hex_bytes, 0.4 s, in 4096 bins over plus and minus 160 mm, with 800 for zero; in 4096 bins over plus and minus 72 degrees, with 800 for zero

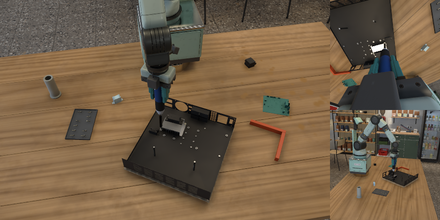R -33 685 638, 0 100 1, -92 0 40, 32. Camera 892, -2 76 64, 100 2 0

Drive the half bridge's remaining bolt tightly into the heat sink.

80180481E800800800FFC
